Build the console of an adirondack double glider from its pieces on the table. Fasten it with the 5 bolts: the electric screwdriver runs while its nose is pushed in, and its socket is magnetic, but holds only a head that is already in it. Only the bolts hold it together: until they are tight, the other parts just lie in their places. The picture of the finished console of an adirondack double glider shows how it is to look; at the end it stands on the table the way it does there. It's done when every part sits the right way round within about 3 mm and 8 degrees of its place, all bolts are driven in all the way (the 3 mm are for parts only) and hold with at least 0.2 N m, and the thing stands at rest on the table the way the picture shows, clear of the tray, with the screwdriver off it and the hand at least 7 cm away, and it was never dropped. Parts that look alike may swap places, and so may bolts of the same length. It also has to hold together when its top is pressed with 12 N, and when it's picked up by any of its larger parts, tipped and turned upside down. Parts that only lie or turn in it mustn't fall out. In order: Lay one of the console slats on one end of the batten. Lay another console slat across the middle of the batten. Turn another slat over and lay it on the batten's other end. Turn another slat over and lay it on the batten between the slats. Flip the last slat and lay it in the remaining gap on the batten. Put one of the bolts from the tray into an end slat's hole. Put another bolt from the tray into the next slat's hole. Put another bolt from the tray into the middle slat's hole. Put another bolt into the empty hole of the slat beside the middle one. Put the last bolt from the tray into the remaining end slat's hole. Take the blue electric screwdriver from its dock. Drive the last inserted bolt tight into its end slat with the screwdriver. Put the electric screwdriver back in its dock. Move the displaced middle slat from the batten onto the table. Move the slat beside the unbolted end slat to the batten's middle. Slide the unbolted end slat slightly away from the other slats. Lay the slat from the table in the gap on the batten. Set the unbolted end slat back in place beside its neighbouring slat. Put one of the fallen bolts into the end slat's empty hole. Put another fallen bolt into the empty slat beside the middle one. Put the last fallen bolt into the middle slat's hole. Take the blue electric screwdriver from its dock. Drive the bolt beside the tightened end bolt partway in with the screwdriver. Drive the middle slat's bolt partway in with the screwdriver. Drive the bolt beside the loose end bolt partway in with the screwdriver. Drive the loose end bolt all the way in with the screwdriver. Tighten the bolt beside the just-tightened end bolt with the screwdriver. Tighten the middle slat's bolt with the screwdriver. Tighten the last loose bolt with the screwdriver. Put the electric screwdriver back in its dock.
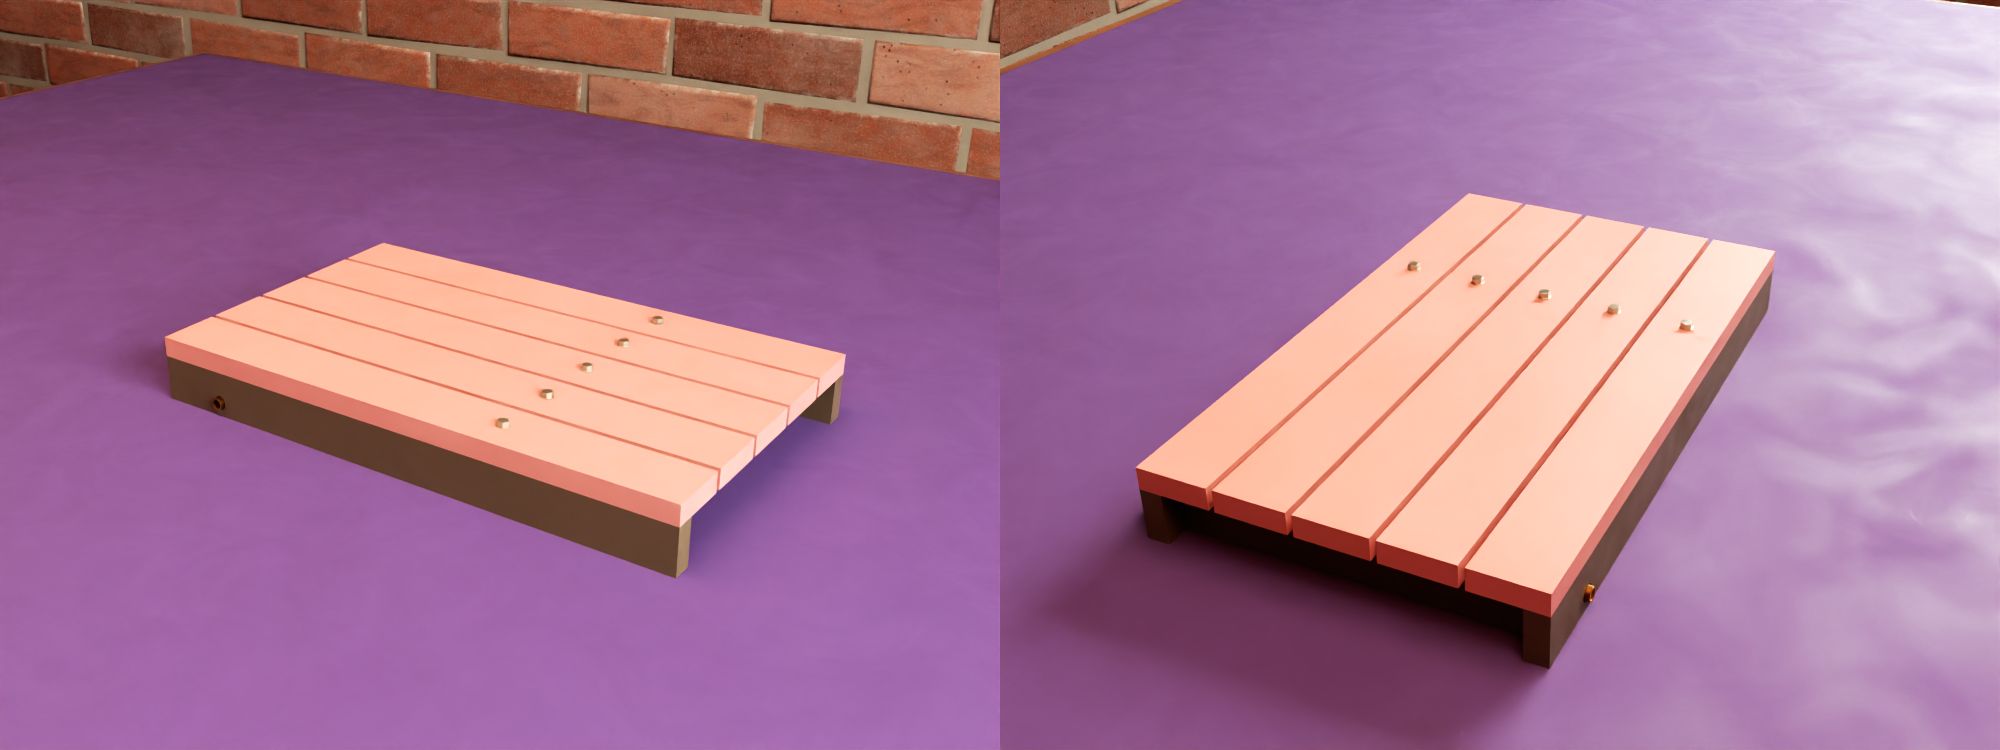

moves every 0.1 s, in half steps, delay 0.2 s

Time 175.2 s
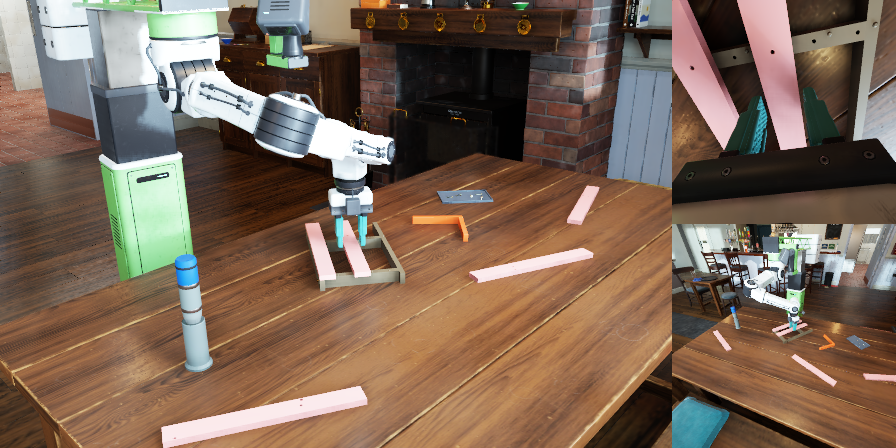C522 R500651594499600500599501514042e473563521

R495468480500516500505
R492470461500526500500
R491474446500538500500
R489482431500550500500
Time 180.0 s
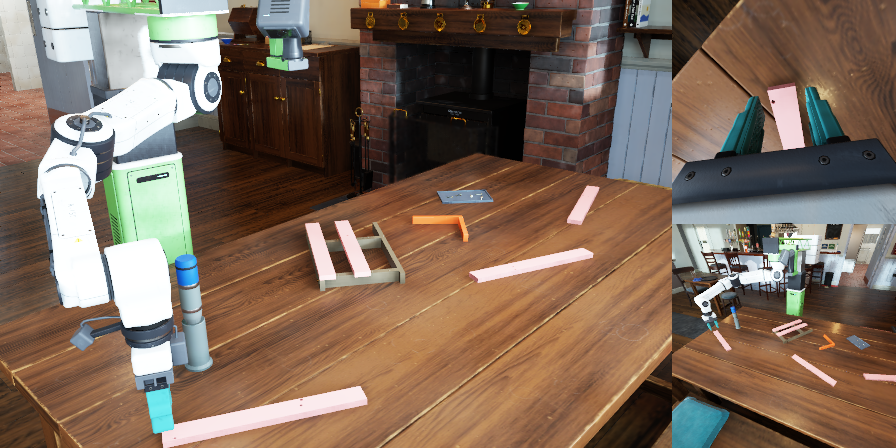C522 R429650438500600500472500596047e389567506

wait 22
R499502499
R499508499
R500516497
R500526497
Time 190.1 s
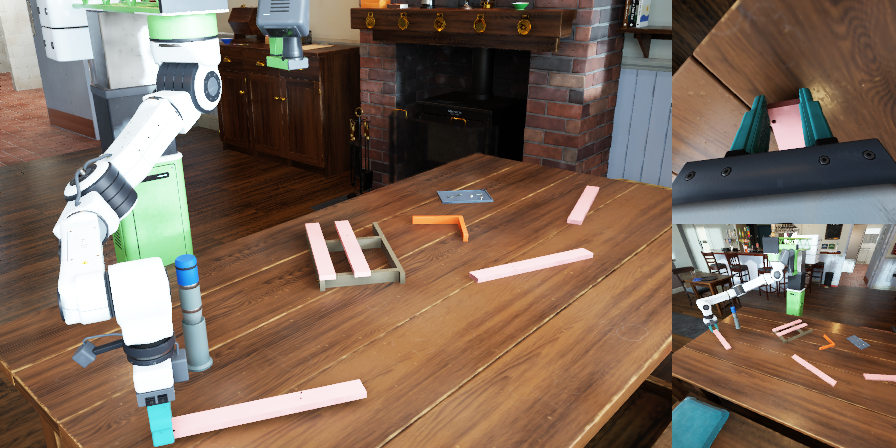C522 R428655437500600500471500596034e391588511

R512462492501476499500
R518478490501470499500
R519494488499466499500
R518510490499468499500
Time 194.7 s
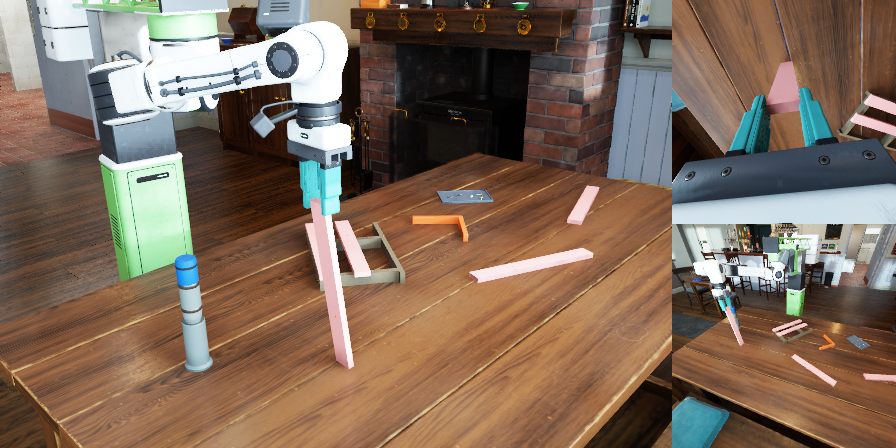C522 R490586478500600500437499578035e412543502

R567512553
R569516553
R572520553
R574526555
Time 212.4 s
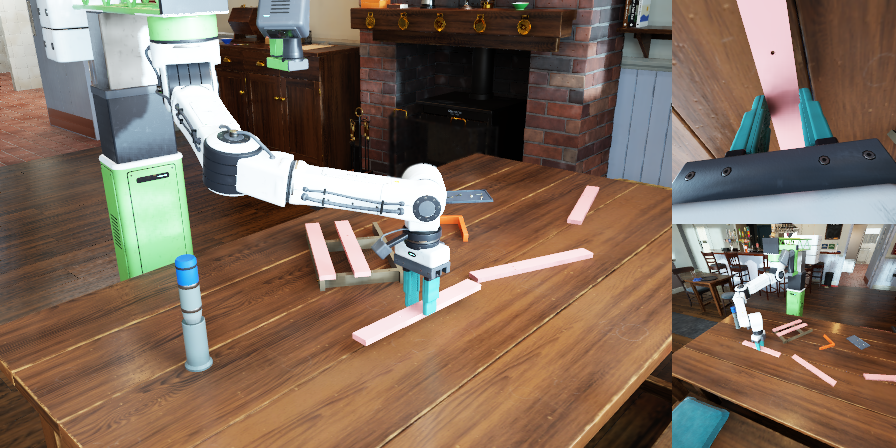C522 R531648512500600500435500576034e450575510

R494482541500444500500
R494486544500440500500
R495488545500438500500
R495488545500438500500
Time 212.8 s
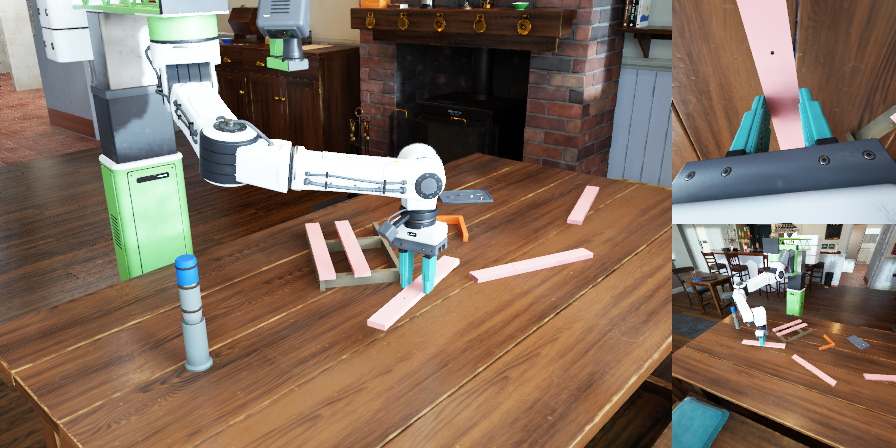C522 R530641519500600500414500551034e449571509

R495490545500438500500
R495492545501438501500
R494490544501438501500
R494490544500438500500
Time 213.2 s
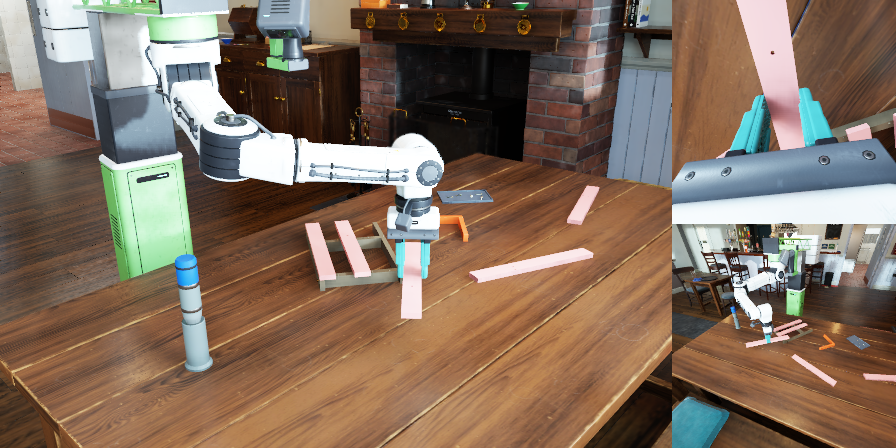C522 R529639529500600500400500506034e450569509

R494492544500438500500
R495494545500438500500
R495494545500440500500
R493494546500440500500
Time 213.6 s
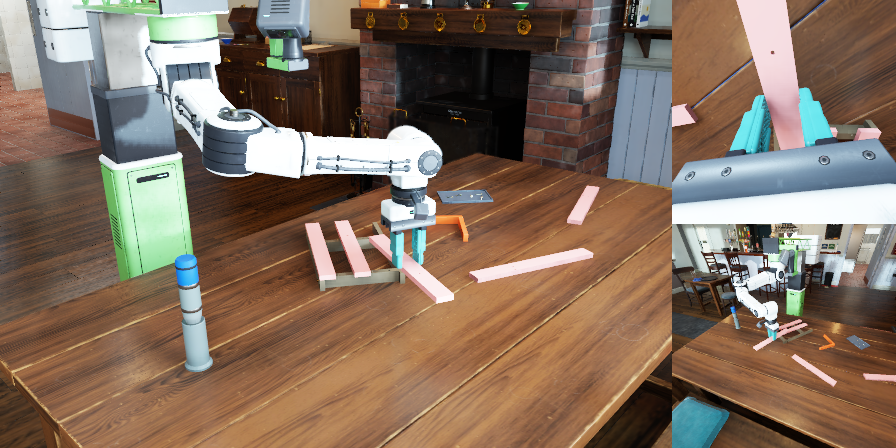C522 R527638538500600500408500461034e451567509

R493496546503438500500e510504505
R492496545503438500500
R494496544500438500500
R495496545500438500500
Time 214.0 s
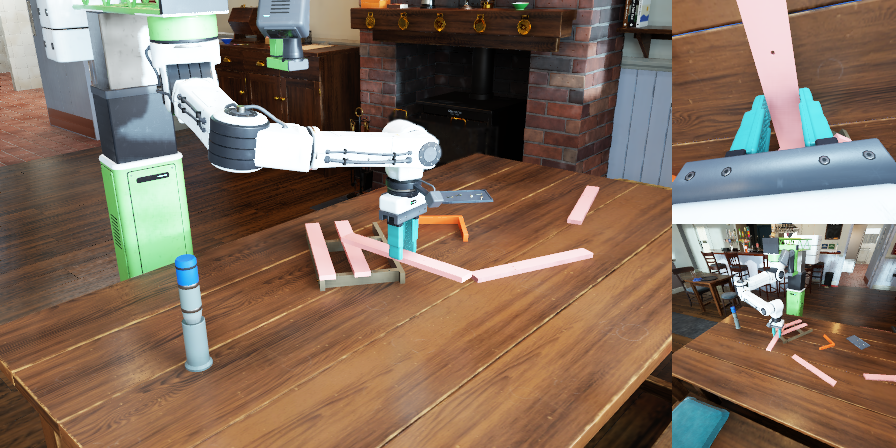C522 R526637548500600501435500424034e454566510

R495498545500438500500
R493500546500438500500
R495500548500438500500
R495502545500438500500
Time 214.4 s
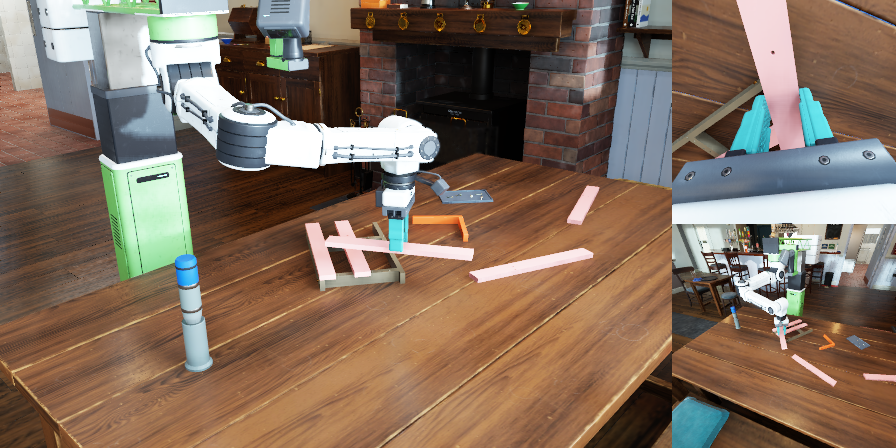C522 R525637557500600501477501403034e457565512

R495502545500438500500
R495502545500438500500
R495504548500438500500
R495506548500438500500
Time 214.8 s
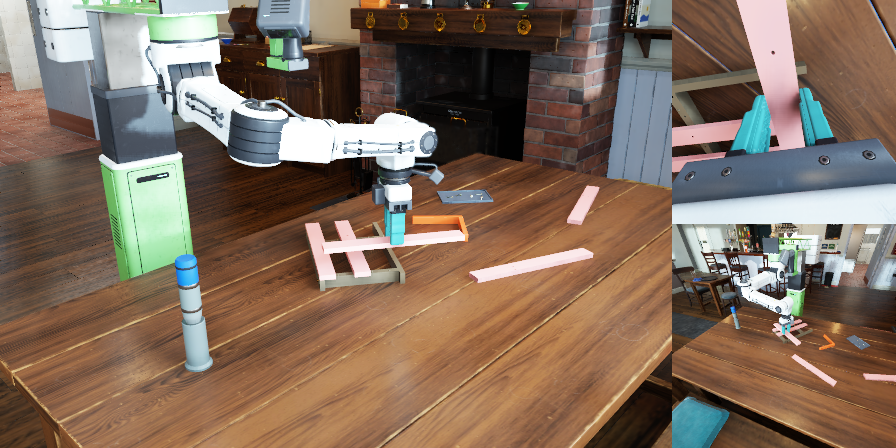C522 R523637567499600500523500403034e462565514

R495506545500438500500
R494506544500438500500
R492508545500438500500
R491506546501438501500
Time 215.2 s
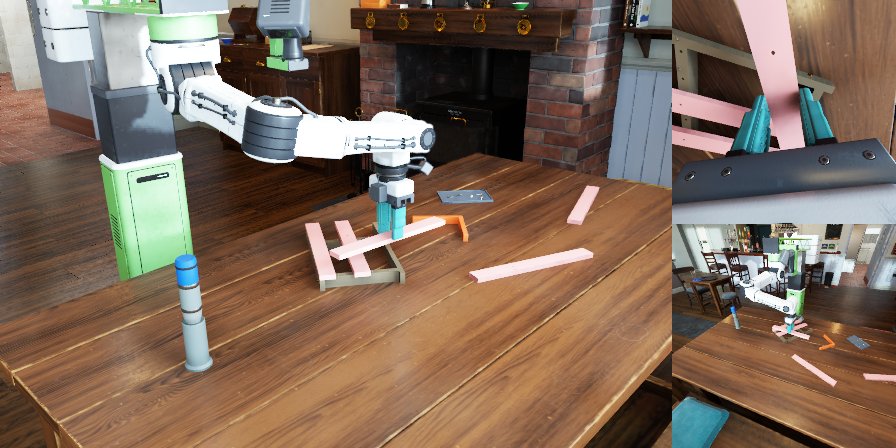C522 R522639577499600500565500424034e468564517

R491508546501438501500
R492510545501438499500e523510520
R494512544501440499500
R494510541500444500500
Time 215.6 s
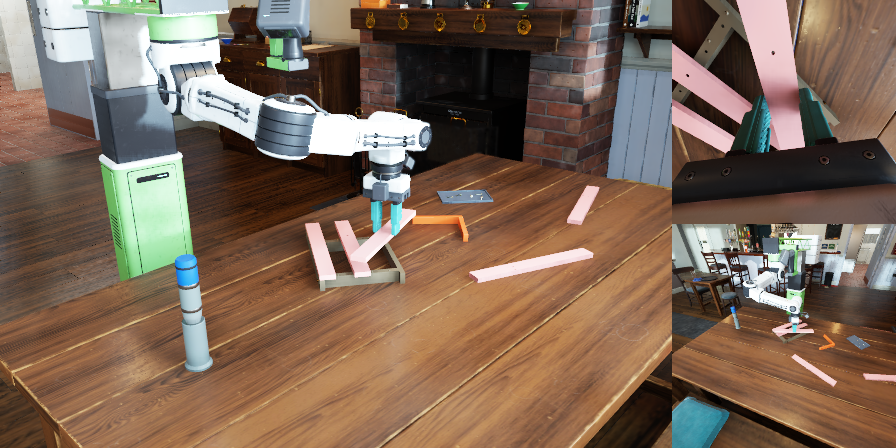C522 R520640587499600500592501461034e473564522

R495510534500452500500
R499512525500462500500
R499512517500476500500
R500508508500488500500
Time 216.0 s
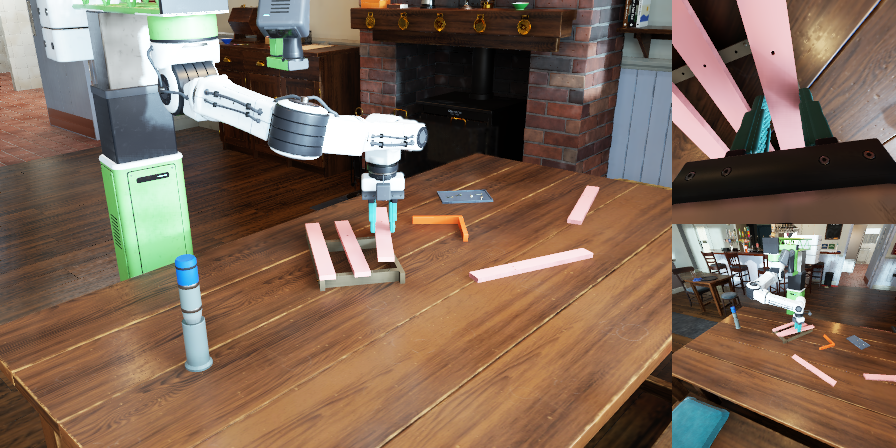C522 R519643595499600500600501502034e478566526

R500504503
hold
hold
hold
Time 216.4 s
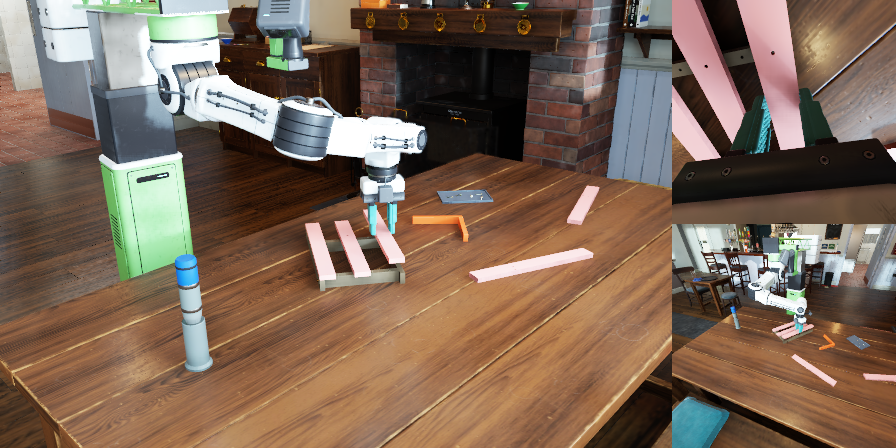C522 R519645597499600500599501514034e480567528

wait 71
R499500499
R500504497
R500506497
R500508497
R499508496
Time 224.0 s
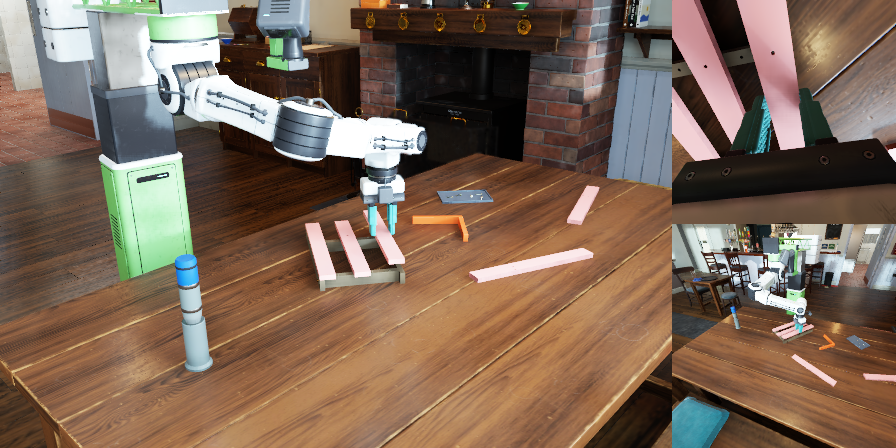C522 R519646597499600500599501514034e480567528

R499508496
R501508499
R503508500
R501508499
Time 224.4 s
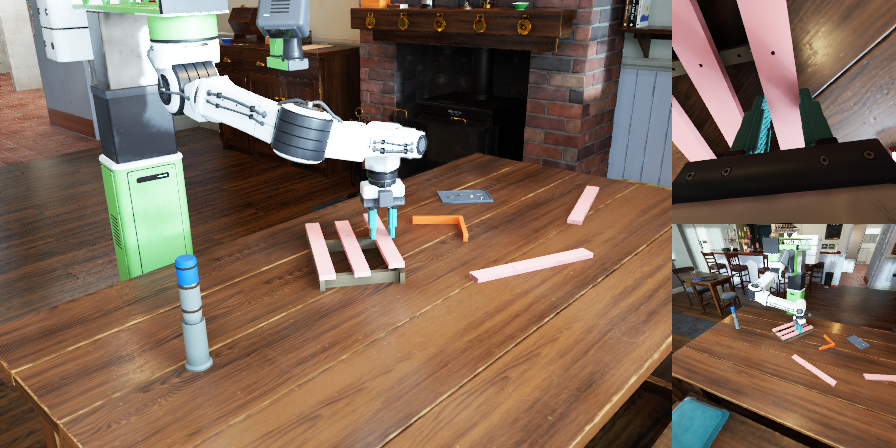C522 R519648596499600500599501514034e479568527

R500508500
R500508500
R499506501
R499504501
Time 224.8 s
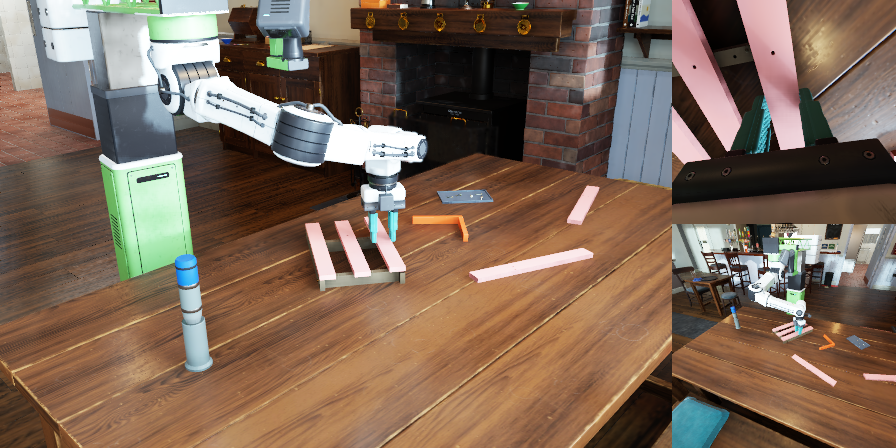C522 R519650596499600500599501514034e479569528

R500498500
hold
hold
hold
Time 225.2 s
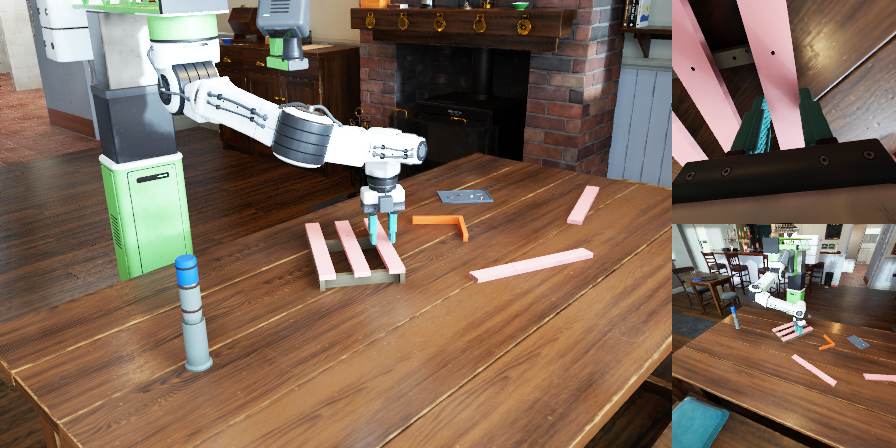C522 R519651596499600500599501514034e479570528

hold
hold
hold
R500500500500500500514
R500500500500500500508
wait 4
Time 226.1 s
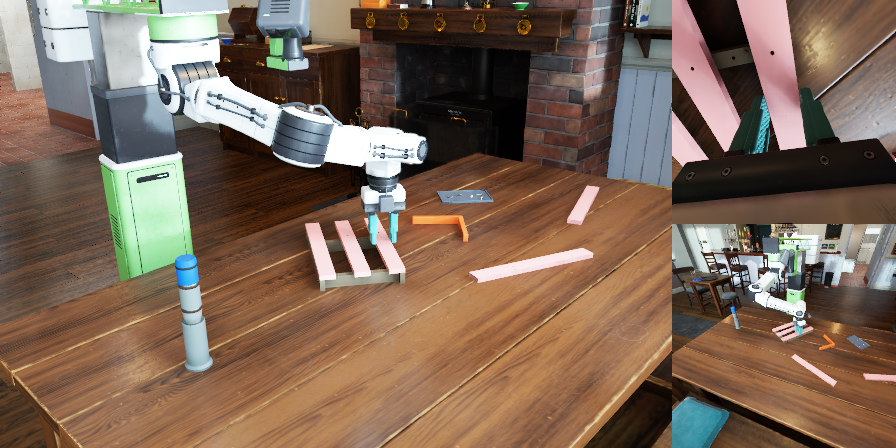C522 R519651596499600500599501514041e479570528

hold
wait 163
R499496501
R499490501500500500467
R498486507
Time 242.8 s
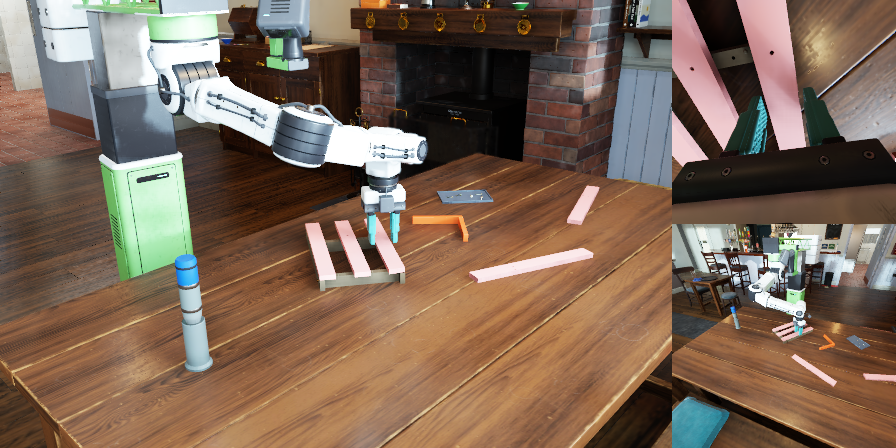C522 R519651596499600500599501514042e479570528

R498484518
R497488524
R499496520
R501502513
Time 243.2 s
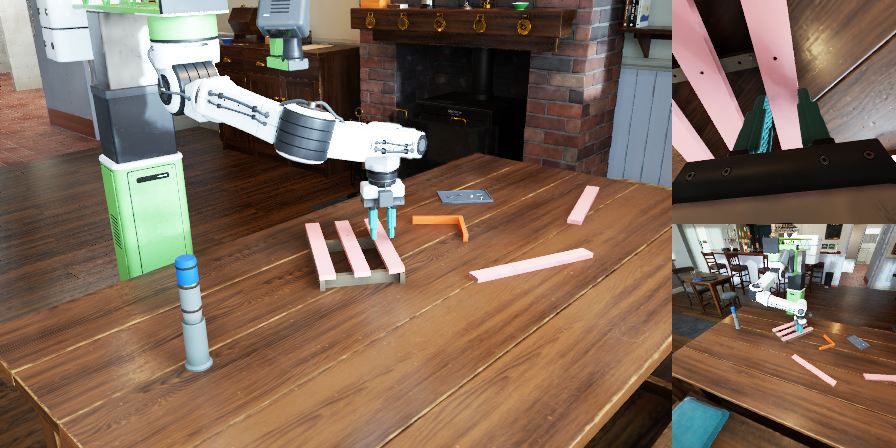C522 R519648599499600500599501514026e480568528

R500504506
R499504501
R500504500
hold
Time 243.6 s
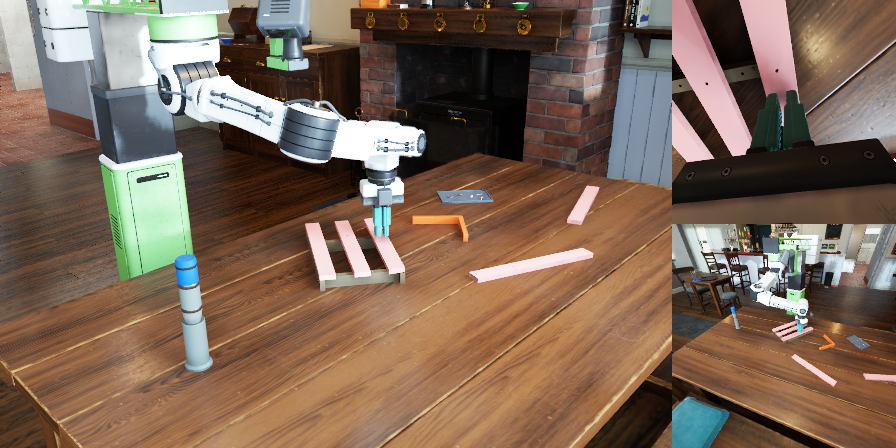C522 R519648601499600500599501514008e482569530

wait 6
R500502500
R500504500
R499506499
R499506499
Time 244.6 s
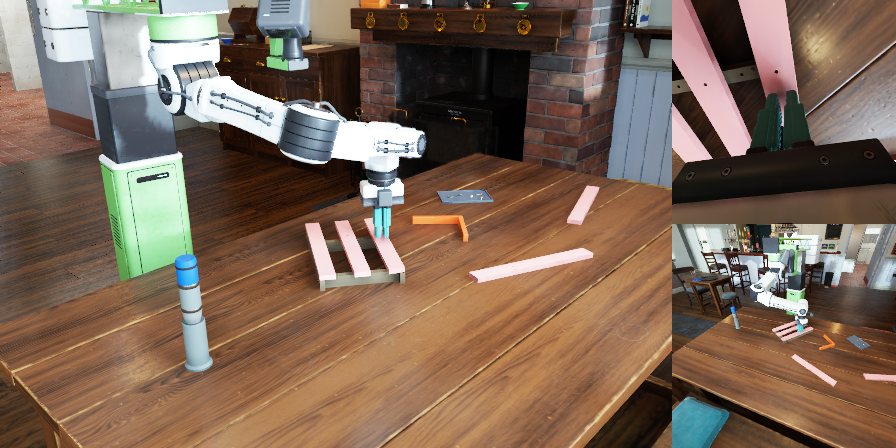C522 R519649601499600500599501514008e482569530

R499506499
R500506500
R499504501
R500500500
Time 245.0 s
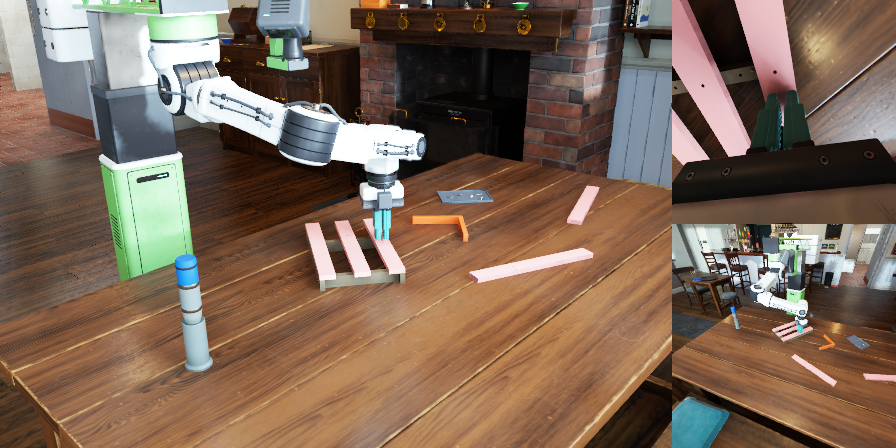C522 R519650601499600500599501514008e482570530

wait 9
R499502501
hold
R497500500
R497496500
R497492500500500500534
R500486497
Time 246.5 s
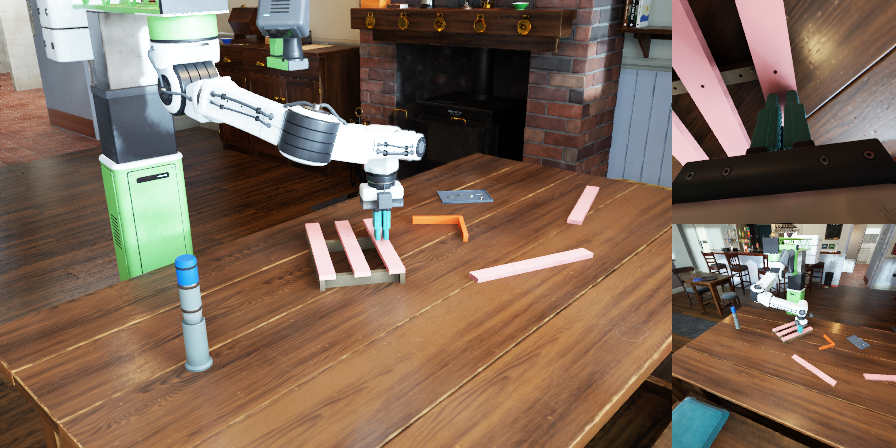C522 R519650601499600500599501514008e482570530

R502486493
R502492490
R502496487
R502498485
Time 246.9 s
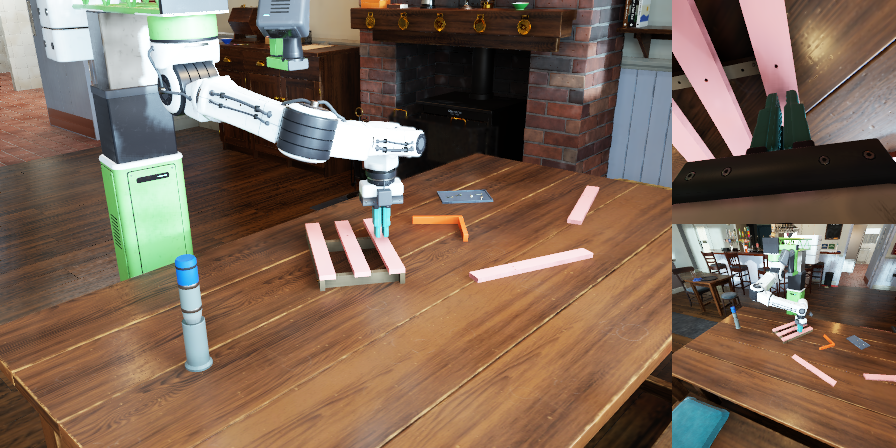C522 R519648600499600500599501514009e481568529

R501498486
R501498486
R501498489
hold
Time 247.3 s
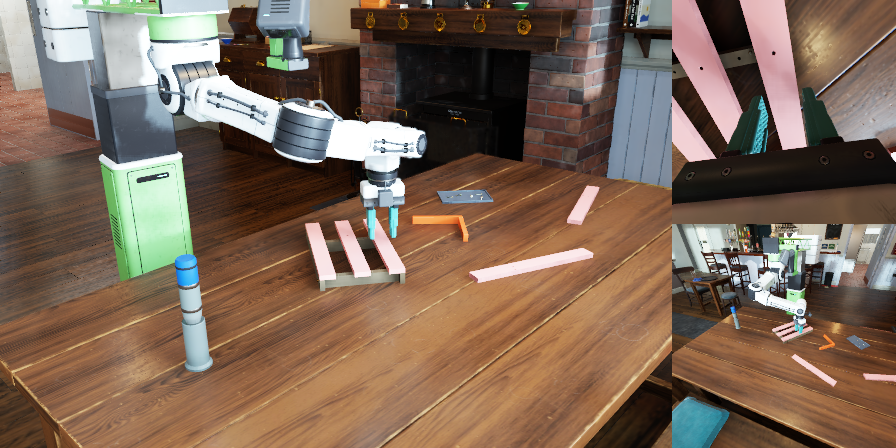C522 R519648597499600500599501514042e480568528

hold
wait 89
R500496500
R500490500
R499484501
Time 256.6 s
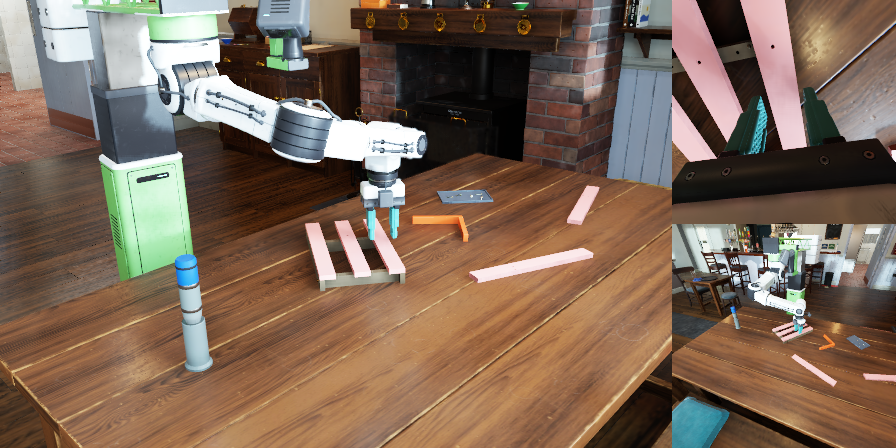C522 R519647596499600500599501514042e479567527

R499480501
R500478500
R500480500
R500486500
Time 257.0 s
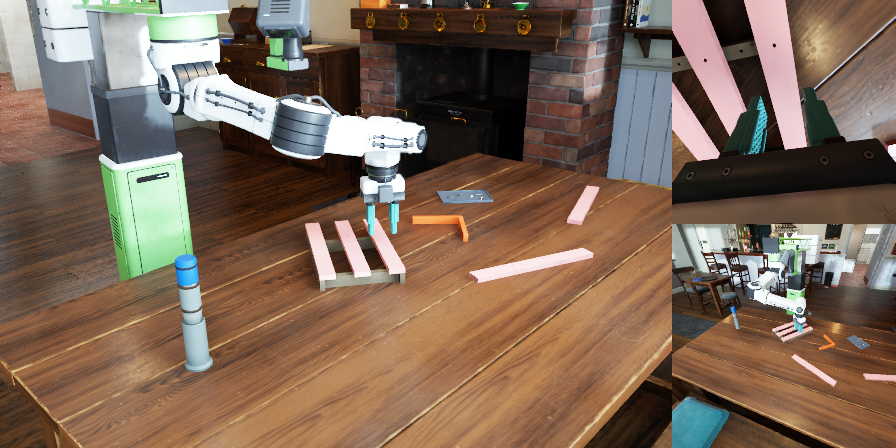C522 R519644596499600500599501514042e479566527

hold
hold
R499498501
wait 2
R500500500
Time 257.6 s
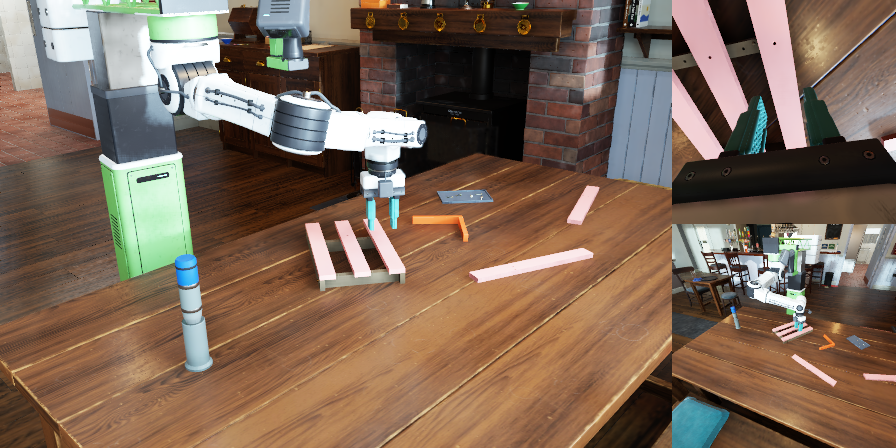C522 R519641596499600500599501514042e479564526

B500502500
B500507502
B500514504
B500521505
B500528506
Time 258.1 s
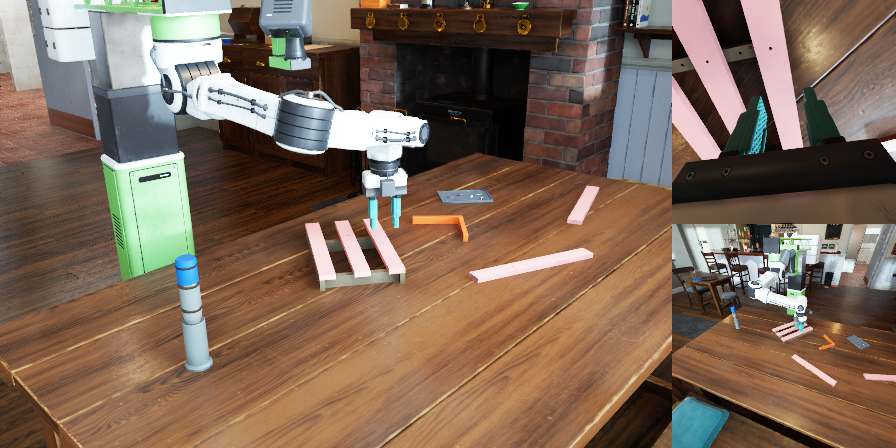C522 R521642598499600500599501514042e480564527

B500534508
B500540510
B500545512
B500550513
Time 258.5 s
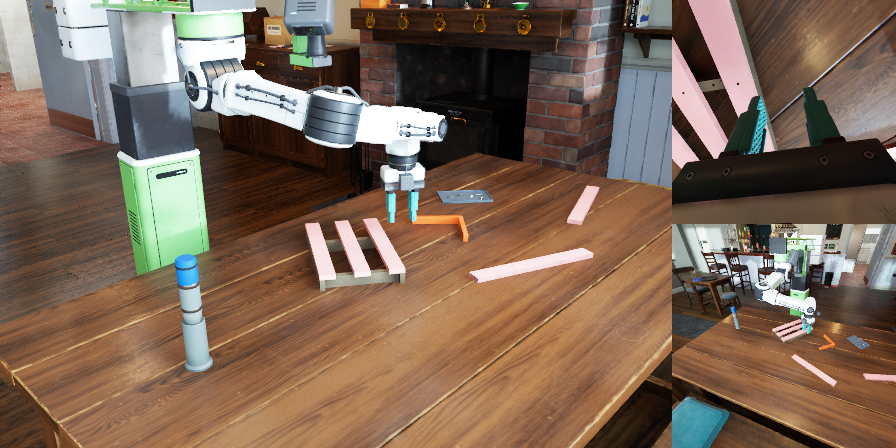C522 R534642609499600500599501516042e493564537

B499554513
B499556513
B500558514
B500559515
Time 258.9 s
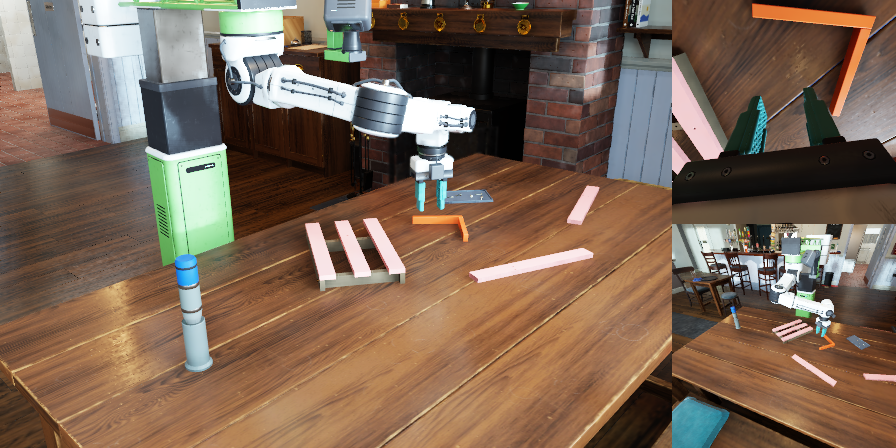C522 R554642629499600500598501520042e515564554

B499559515
B499557514
B500555513
B500552513
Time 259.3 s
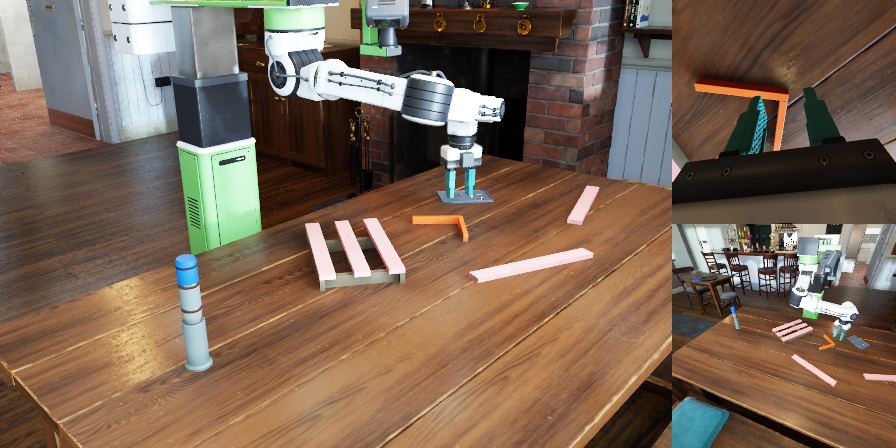C522 R576642652499600500597501524042e541564576

B500547512
B500543510
B500538509
B500531508
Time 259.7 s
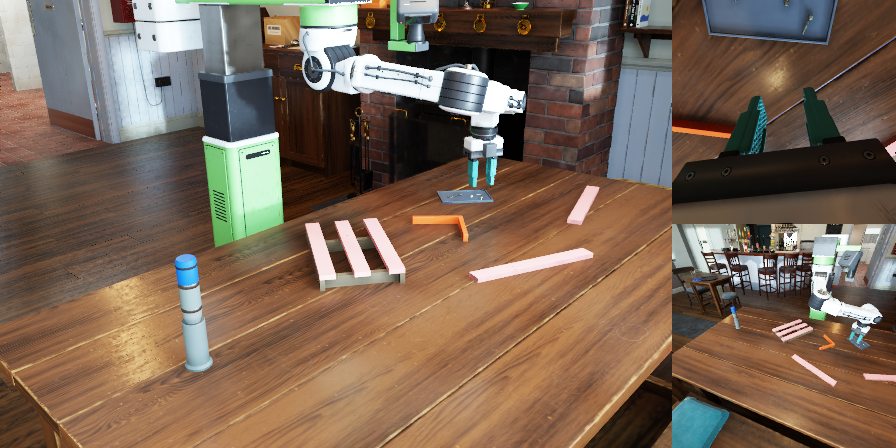C522 R595642673499600500596501528042e563564596

B500524506
B500517504
B500510503
hold
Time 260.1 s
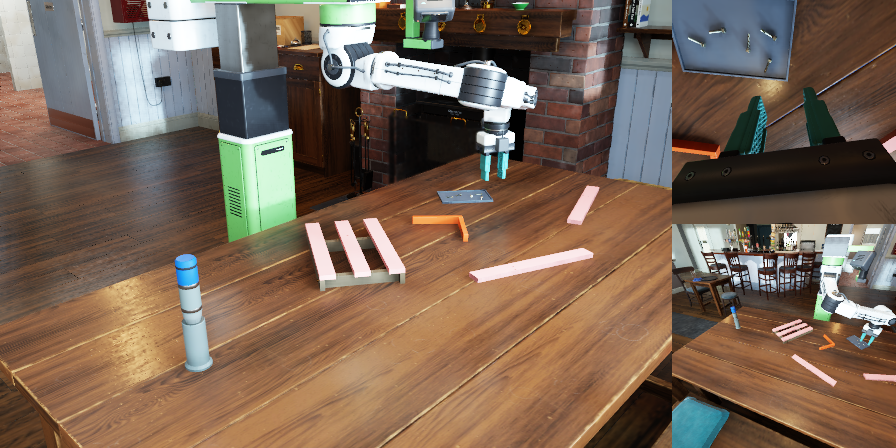C522 R605642685499600500595501530042e576564609

hold
hold
hold
hold
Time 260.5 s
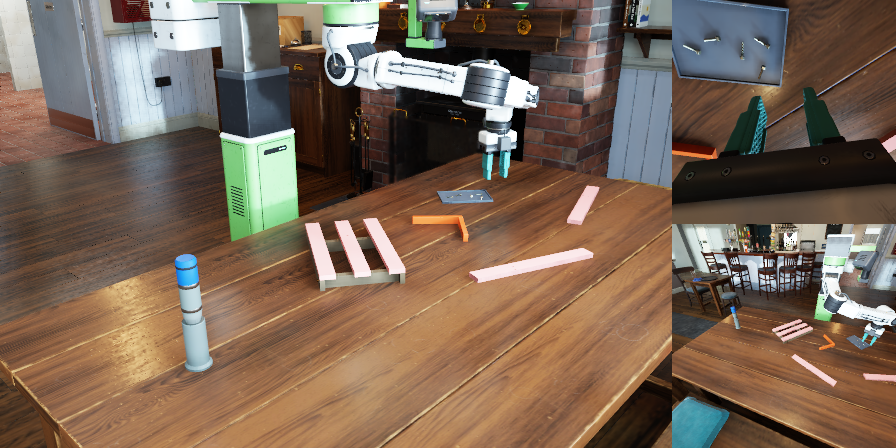C522 R606642687499600500595501531042e579564612

hold
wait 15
R502498493500504500500
R505496482500508500505
R512492462500516500500
